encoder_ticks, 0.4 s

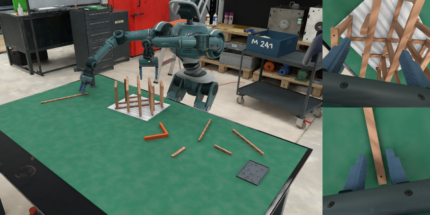R joints 84 55 -115 60 88 -39 32, 597 -504 32, 42 -14 -90, -31 -95 0, 32. L joints 105 17 -101 88 105 -84 -64, 464 24 227, 0 0 -100, 72 -69 0, 80. Torso joints 368. Base. Camera 1642 1116 821, -69 -58 -44, -65 76 1
3006,2670,734,2736,3048,1606,2407,32,3248,2236,900,3054,3242,1089,1320,80,368,0,0,2048

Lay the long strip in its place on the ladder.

2992,2663,736,2724,3050,1615,2406,27,3248,2236,900,3054,3242,1089,1320,80,368,0,0,2048
